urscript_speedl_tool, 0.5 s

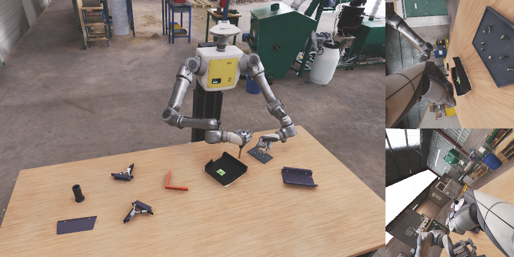R 369 847 1160, 84 -3 54, 54 -3 -84, 0, tips 22 61 117, 21 38 77, 6 37 76, -10 33 70. L 463 1025 1186, -42 51 -75, 89 7 -45, 0, tips 19 -44 122, 20 -56 123, 7 -48 68, -11 -47 60. Base. Camera 1892, 2 58 81, 100 -4 0

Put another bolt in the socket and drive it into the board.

speedl(in_tool([0.125, 0.065, 0.153, 0.47, 0.03, 0.03]), a=5) # right
rq_move(255) # right
set_thumb([0.000, 0.000, 0.000]) # right
set_index([0.000, 0.000, 0.000]) # right
set_middle([0.000, 0.000, 0.000]) # right
set_ring([0.000, 0.000, 0.000]) # right
speedl(in_tool([-0.053, -0.025, 0.031, 0.06, -0.49, 0.10]), a=5) # left
rq_move(255) # left
set_thumb([0.000, 0.000, 0.000]) # left
set_index([0.000, 0.000, 0.000]) # left
set_middle([0.000, 0.000, 0.000]) # left
set_ring([0.000, 0.000, 0.000]) # left
set_base([0.000, 0.000, 0.000])
